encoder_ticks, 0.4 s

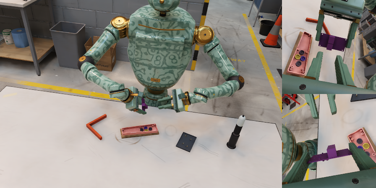R joints 72 29 -73 87 143 -97 -12, 430 -34 915, -46 57 -68, 88 19 -44, 83. L joints 42 45 -48 112 119 -60 -10, 428 55 933, 1 -91 -41, -88 -21 43, 27. Torso joints 298. Base. Camera 1409 75 1739, -79 -10 -61, -16 99 5
2873,2380,1217,3039,3671,942,1910,83,2529,2562,1502,3325,3403,1369,1937,27,298,0,0,2048

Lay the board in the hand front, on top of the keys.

2870,2331,1221,3020,3672,960,1916,79,2546,2522,1470,3312,3354,1379,1982,37,298,0,0,2048
